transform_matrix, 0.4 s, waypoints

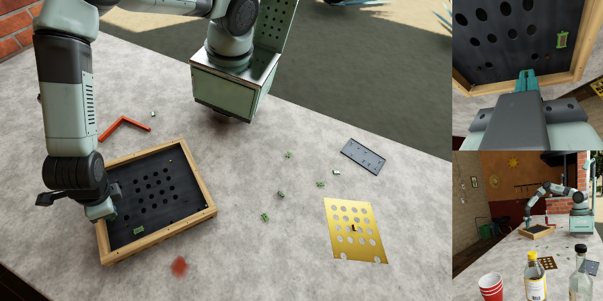R 583 -87 74, 10 -8 -99, 60 80 0, 6. Camera 604 231 644, -51 -19 -84, -44 89 6
matrix: -0.791 0.604 0.102 0.583 0.599 0.797 -0.075 -0.087 -0.127 0.001 -0.992 0.074; gripper: 0.006

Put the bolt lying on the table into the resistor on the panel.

matrix: -0.788 0.604 0.115 0.583 0.599 0.797 -0.082 -0.087 -0.141 0.005 -0.990 0.070; gripper: 0.000
